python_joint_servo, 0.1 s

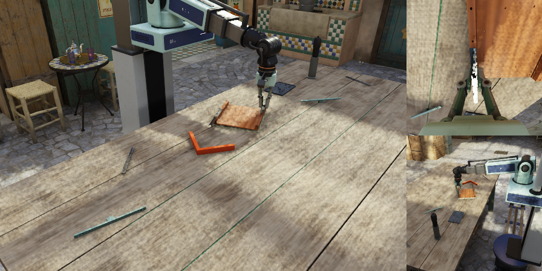R joints 2 78 67 67 1 -78 -117, 628 -21 56, 0 2 -100, -91 -41 -1, 11. Torso joints 680. Base. Camera 1288 -1081 610, -59 63 -50, 73 68 0
arm.servo_j([0.041, 1.356, 0.067, 0.067, 0.011, -1.355, -2.041])
arm.gripper.move(0.011)
torso.move(0.680)
base.move(0.000, 0.000, 0.000)

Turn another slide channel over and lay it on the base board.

arm.servo_j([0.036, 1.349, 0.067, 0.067, -0.001, -1.348, -2.025])
arm.gripper.move(0.000)
